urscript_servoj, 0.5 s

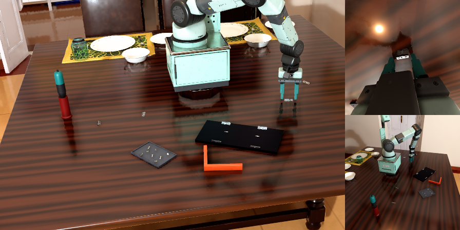R joints -34 64 35 110 -72 33 -38, 204 358 26, 0 0 -100, 35 94 0, 46. Camera 1885 -324 947, -87 9 -49, 14 99 -6
servoj([-0.6015, 1.1099, 0.6112, 1.9223, -1.2645, 0.5686, -0.6707])
rq_move(131)

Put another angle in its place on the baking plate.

servoj([-0.6154, 1.1326, 0.5924, 1.9110, -1.2883, 0.5537, -0.6593])
